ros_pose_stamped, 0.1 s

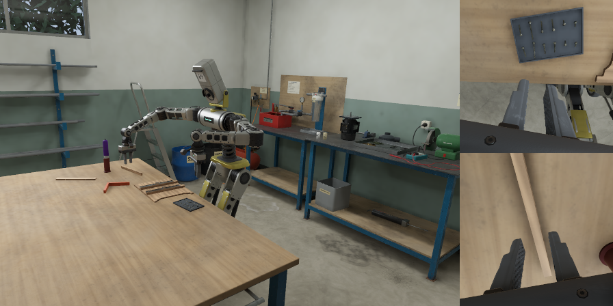R 482 -460 64, -1 0 -100, 97 24 -1, 30. L 369 314 173, -1 0 -100, -18 -98 0, 20. Base. Camera 1178 1722 708, -57 -79 -25, -82 58 3
right_pose: {position: {x: 0.4822, y: -0.4596, z: 0.0642}, orientation: {x: -0.614, y: -0.789, z: 0.003, w: 0.001}}
right_gripper: {position: 0.0304}
left_pose: {position: {x: 0.3690, y: 0.3142, z: 0.1731}, orientation: {x: 0.996, y: -0.093, z: -0.003, w: 0.001}}
left_gripper: {position: 0.0198}
base: {forward: 0.0000, left: 0.0000, turn_left: 0.000}

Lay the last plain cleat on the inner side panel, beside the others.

right_pose: {position: {x: 0.4834, y: -0.4606, z: 0.0476}, orientation: {x: -0.614, y: -0.789, z: 0.003, w: 0.001}}
right_gripper: {position: 0.0282}
left_pose: {position: {x: 0.3691, y: 0.3142, z: 0.1730}, orientation: {x: 0.996, y: -0.093, z: -0.003, w: 0.001}}
